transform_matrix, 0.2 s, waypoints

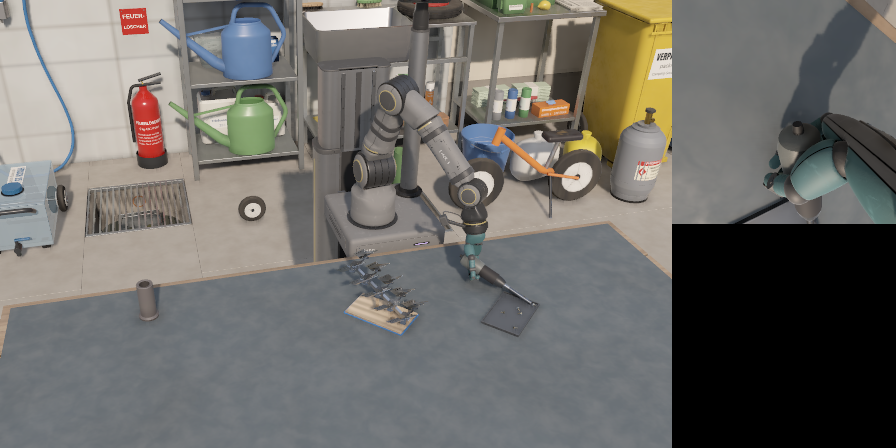R 424 153 800, 74 -21 -63, -53 39 -75, 3, tips 13 28 104, 17 45 104, 3 42 103. Base. Camera 1742 -602 1843, -82 24 -52, 27 96 1
matrix: -0.406 -0.532 0.743 0.424 -0.897 0.388 -0.212 0.153 -0.175 -0.753 -0.635 0.800; gripper: 0.003; thumb: 0.013 0.028 0.104; index: 0.017 0.045 0.104; middle: 0.003 0.042 0.103
base: 0.000 0.000 0.000

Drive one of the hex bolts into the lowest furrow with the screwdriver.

matrix: -0.406 -0.532 0.743 0.423 -0.896 0.390 -0.210 0.153 -0.178 -0.752 -0.635 0.799; gripper: 0.000; thumb: 0.014 0.031 0.102; index: 0.018 0.043 0.104; middle: 0.004 0.040 0.101
